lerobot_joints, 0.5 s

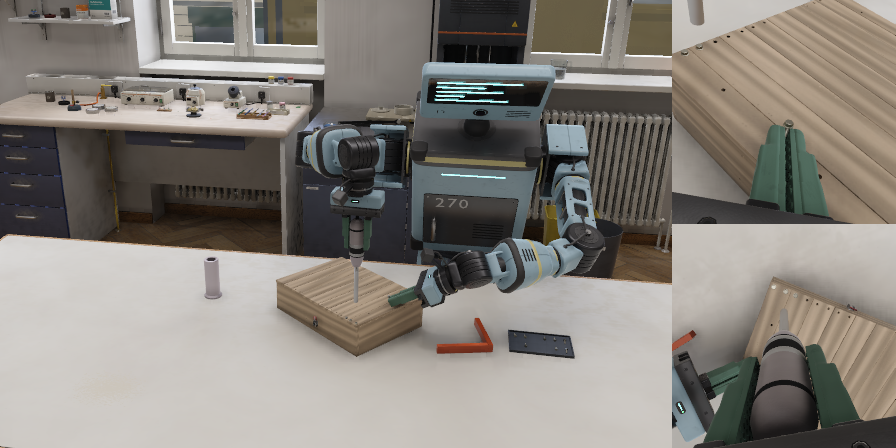R joints 139 32 -92 66 -79 103 40, 619 -258 1031, 0 0 -100, -9 -100 0, 33. L joints 100 6 -77 70 -71 46 -51, 545 -175 858, -8 -86 -50, -100 9 1, 2. Torso joints 346. Base. Camera 2054 -68 1643, -92 -15 -37, -17 99 1
{"right_j1.pos": 138.8, "right_j2.pos": 32.3, "right_j3.pos": -91.8, "right_j4.pos": 66.4, "right_j5.pos": -79.4, "right_j6.pos": 102.7, "right_j7.pos": 40.1, "right_grip.pos": 30, "left_j1.pos": 100.0, "left_j2.pos": 6.5, "left_j3.pos": -77.3, "left_j4.pos": 70.5, "left_j5.pos": -70.5, "left_j6.pos": 45.5, "left_j7.pos": -51.4, "left_grip.pos": 2, "t1.pos": 345.9, "forward.pos": 0.0, "left.pos": 0.0, "turn_left.pos": 0.0}

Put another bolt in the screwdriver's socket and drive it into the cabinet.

{"right_j1.pos": 142.8, "right_j2.pos": 23.9, "right_j3.pos": -89.8, "right_j4.pos": 72.2, "right_j5.pos": -73.7, "right_j6.pos": 104.3, "right_j7.pos": 55.4, "right_grip.pos": 0, "left_j1.pos": 91.4, "left_j2.pos": 15.5, "left_j3.pos": -66.5, "left_j4.pos": 76.4, "left_j5.pos": -59.7, "left_j6.pos": 46.9, "left_j7.pos": -65.5, "left_grip.pos": 0, "t1.pos": 345.8, "forward.pos": 0.0, "left.pos": 0.0, "turn_left.pos": 0.0}
